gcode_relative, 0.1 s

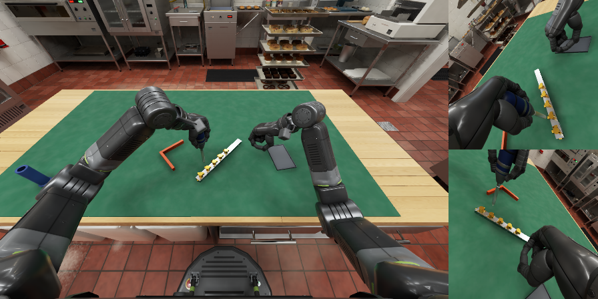R 492 -132 141, -10 8 -99, 64 77 0, 0, tips 17 43 106, 19 51 108, 7 45 63, -10 43 56, -22 42 51. L 476 83 201, 0 -2 -100, -87 49 -1, 25, tips 13 -25 124, 23 -64 125, 5 -64 125, -10 -43 56, -22 -42 51. Base. Head 0 46. Camera 105 0 589, 65 0 -76, 0 -100 0

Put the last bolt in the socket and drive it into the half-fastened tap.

T1 G91 G1 X4.0 Y19.3 Z-1.9 A4.4 B5.2 C0.2 S0.6
T2 G91 G1 X-3.0 Y3.8 Z-7.3 A0.0 B0.0 C0.0 S10.1
